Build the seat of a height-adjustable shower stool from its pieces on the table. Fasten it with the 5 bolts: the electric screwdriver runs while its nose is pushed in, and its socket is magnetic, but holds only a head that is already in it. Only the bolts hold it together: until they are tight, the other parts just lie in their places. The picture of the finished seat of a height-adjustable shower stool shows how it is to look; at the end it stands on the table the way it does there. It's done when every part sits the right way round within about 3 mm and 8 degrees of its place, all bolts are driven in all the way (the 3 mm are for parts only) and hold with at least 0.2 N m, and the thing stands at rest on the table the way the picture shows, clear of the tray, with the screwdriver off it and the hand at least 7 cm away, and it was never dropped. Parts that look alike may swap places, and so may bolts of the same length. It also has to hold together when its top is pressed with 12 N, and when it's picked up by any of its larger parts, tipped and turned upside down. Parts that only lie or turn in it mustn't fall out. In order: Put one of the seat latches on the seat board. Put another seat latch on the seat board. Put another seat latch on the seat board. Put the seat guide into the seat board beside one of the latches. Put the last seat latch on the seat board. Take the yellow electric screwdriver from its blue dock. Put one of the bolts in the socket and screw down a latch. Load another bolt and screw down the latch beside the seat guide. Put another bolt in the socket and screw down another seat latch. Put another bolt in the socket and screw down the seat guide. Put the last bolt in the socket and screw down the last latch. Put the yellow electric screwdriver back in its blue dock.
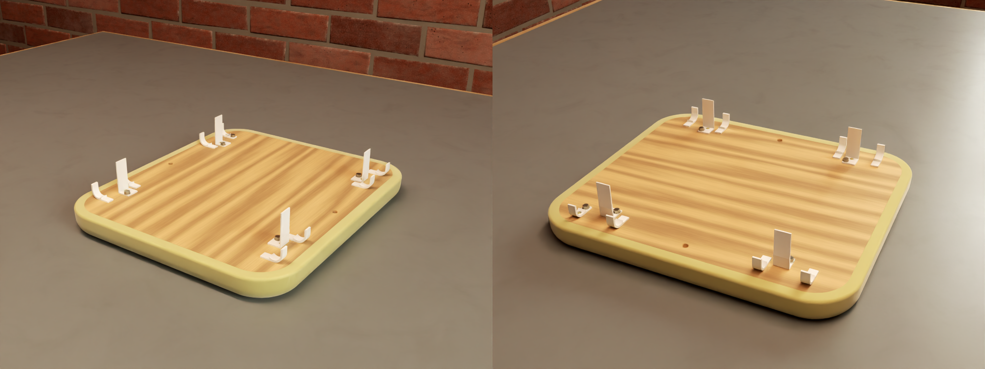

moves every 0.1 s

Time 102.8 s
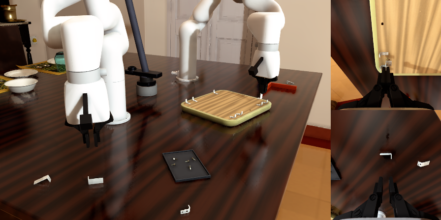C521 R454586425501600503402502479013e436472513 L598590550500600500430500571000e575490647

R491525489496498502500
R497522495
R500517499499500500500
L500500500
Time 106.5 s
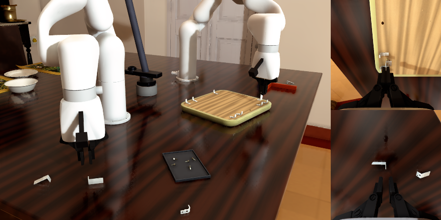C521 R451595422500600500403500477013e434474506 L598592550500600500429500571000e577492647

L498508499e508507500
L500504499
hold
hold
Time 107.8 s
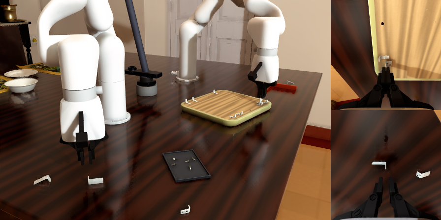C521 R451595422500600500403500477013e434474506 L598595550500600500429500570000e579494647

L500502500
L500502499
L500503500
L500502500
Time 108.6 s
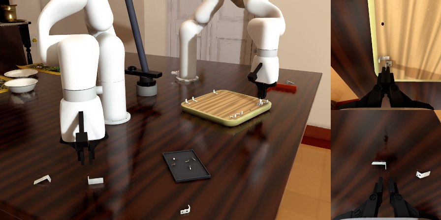C521 R451595422500600500403500477013e434474506 L598595550500600500429500570000e579494647

hold
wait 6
L500500500500500500514
hold
hold
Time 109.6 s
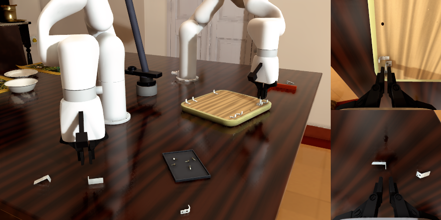C521 R451595422500600500403500477013e434474506 L598595550500600500429500570012e579494647

L500500500500500500497
hold
hold
hold
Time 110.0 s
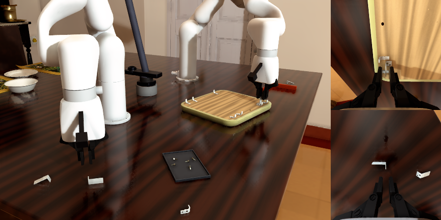C521 R451595422500600500403500477013e434474506 L598595550500600500429500570012e579494647

hold
hold
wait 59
R500501499 L500498500500500500507
R500505498 L500493501
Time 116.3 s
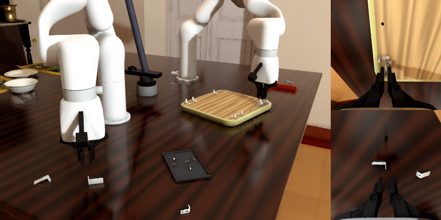C521 R451595422500600500403500477013e434474506 L598595550500600500429500570007e579494647

R501510497 L500484500
R501515497 L500475500
R501517496 L500470500
R501515497 L501471500
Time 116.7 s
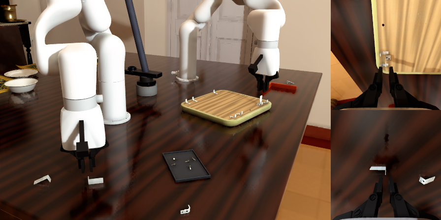C521 R452601421500600500403500477013e429477501 L598586550501600500429501570014e577491649

R501512498 L500480500
R501510500 L501489499
R500509500
R501505500
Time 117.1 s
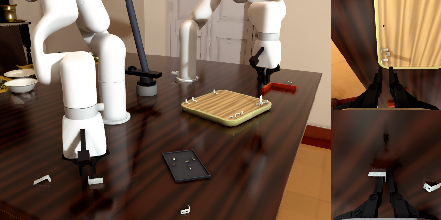C521 R452605420500600500403500477013e426479497 L598580550500600500429500570014e576489650

R499503500500501500500
hold
R500501500
hold
hold
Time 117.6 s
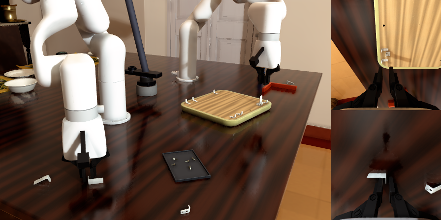C521 R452606420500600500402500478013e426480496 L598580550500600500429500570014e576490650

hold
R500500500500500500487
hold
hold
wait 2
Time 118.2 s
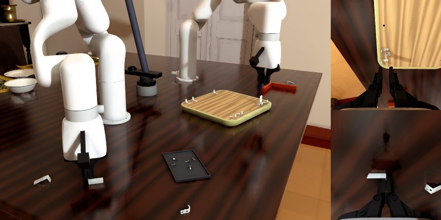C521 R452606420500600500402500478001e426480496 L598580550500600500429500570014e576490650

hold
hold
hold
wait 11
R500495500 L499499501499500501500
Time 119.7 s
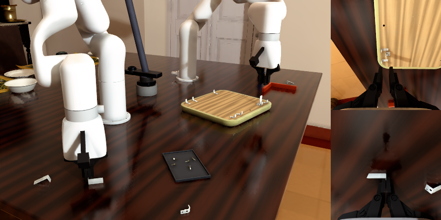C521 R452606420500600500402500478001e426480496 L598580550500600500429500570014e576490650

R500489500 L498497502498500501500
R503480502 L497493504496499502500e495492510
R506474507501499500500 L494490505494498503500
R515473515502496499500 L495488507493496504500
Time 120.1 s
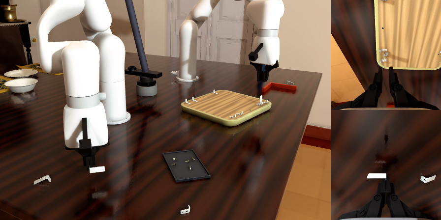C521 R454597422500600500403500477001e431476502 L596577552497600493427502569014e574487654

R522479526504495497500 L493489508493496505500
R531487535506494496500e518490526 L493487507492497505500
R534491539507493496500 L493487508492497506500
R535491542507492496500 L494487509492497506500
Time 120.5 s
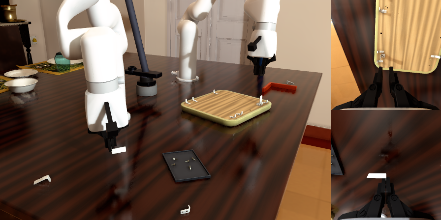C521 R466592437504600508405506468001e437472513 L593572555491598482424505564014e571483663

R535489540506492496500 L494488508492497506500
R536489541506492495500e468508513 L493487507492497506500
R535490540506493495500 L494488508492497506500
R536490541506493495500 L493487508492497506500
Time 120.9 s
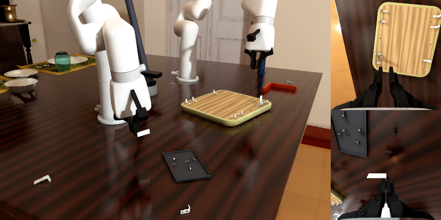C521 R481588454509598517410516459001e424475519 L591566558484594470420506560014e569481673

R536489541506492495500 L494488509493496506500
R535490540506492495500e482508499 L493487507493497506500
R536490541506493494500 L494487508493497507500
R536491540506493494500 L494487508492497507500
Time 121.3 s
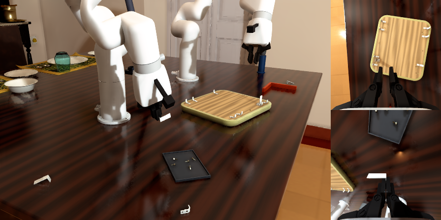C521 R496583471514596526416525451001e417478520 L588561562478588459417505556014e570483683

R538491541506493494500 L493487508492497507500
R537491541505493494500 L493487508493498506500
R536490540505493494500e496504486 L493487507493498506500
R535491539505493493500 L494487507493497507500
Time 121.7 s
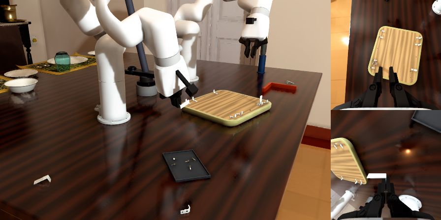C521 R511580488518592534424535445001e416479515 L585555565473581449414504552014e571487694

R537491540505493493500 L494487508493497507500
R537491540505493493500 L493488508493498507500
R537490540505493493500 L493490507494498506500
R537489540505494492500e513499479 L495493504495498505500
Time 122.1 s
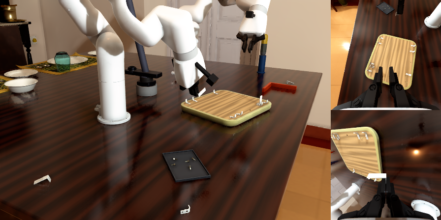C521 R526576506522588543434546440001e420478508 L582550568468573440412501548014e571492703

R537489540505494492500 L494496501496499504500
R537490540504494492500 L496502499
R536491540504494492500 L497505496
R536491540505495492500 L495507493
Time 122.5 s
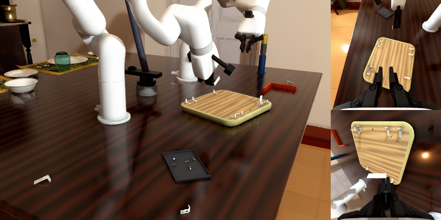C521 R542572523526582551445556438001e429477501 L580551567466571438412500547014e572494705

R536490539504495492500e531497487 L497508493
R537490539504495492500 L496508493
R538490539504495491500 L497508494
R536491538504495491500 L496507494
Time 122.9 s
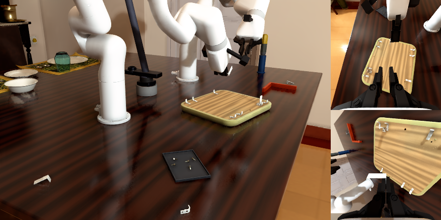C521 R556568540530576558457565437001e444475498 L579555564466571438412500548014e574493701

R533491533503496492500 L497506494
R528492528502496493500 L498505495
R520494520502497495500e520500500 L498503496
R511498509
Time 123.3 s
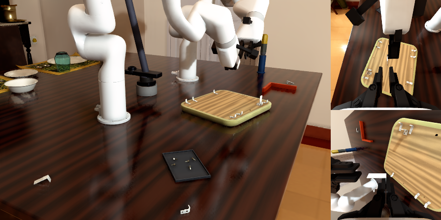C521 R566565551532571563466570438001e455474499 L578556562466571438412500547014e575492699

L499501500
R501500500
hold
hold
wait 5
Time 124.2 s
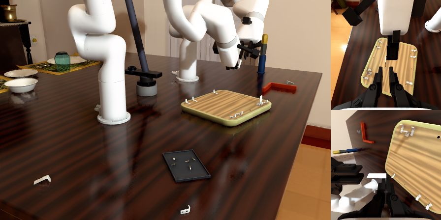C521 R567565551533571562466571438001e456474499 L578557562466571438412500547014e575492699

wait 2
L500501499
L499503497
L497506495
L496509492
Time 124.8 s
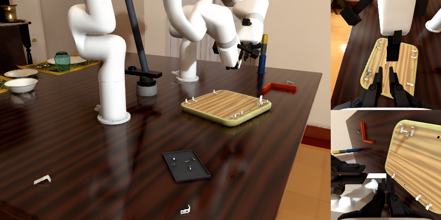C521 R567565551533571562466571438001e456474499 L577558561466571438412500547014e575492698

L495510491
L496508492
L497506495499499500500
L498504497
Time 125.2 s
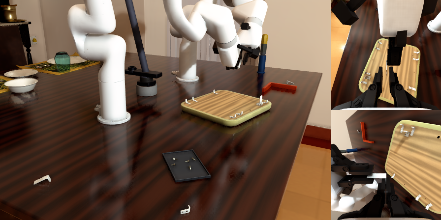C521 R567565551533571562466571438001e456474499 L576562558467570437412500547014e577492694

L498503498
L500501499500500500500
hold
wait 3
L500500500500500500486
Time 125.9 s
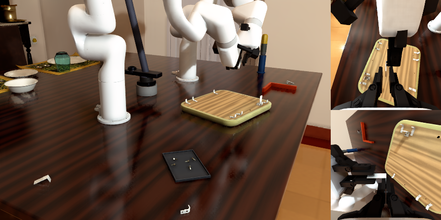C521 R567565551533571562466571438001e456474499 L575562557466570437412500547014e577492693

hold
hold
hold
hold
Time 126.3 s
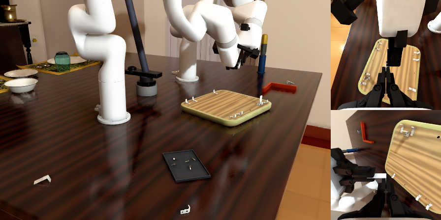C521 R567565551533571562466571438001e456474499 L575562557466570437412500547001e577492693

hold
hold
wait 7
R500500500500500499514
R500500500500500499503
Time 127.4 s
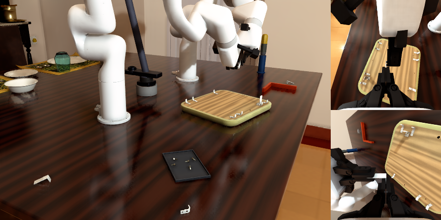C521 R567565551533571562466571438001e456474499 L575562557466570437412500547000e577492693

hold
hold
hold
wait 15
R500499499
